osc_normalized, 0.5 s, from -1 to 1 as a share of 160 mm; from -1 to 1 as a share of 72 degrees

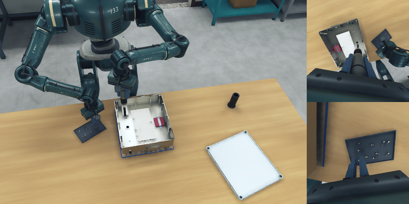R 387 -108 800, 0 0 -100, 50 -87 0, 10. L 469 48 1082, 1 1 -100, -50 -87 -1, 30. Base. Camera 1213 -8 1978, -60 16 -79, 20 98 4

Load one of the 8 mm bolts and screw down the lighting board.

[-0.005, 0.001, -0.135, 0.000, 0.000, 0.007, 0.82, 0.000, 0.000, 0.000, 0.000, 0.000, 0.000, 1.00, 0.000, 0.000, 0.000]
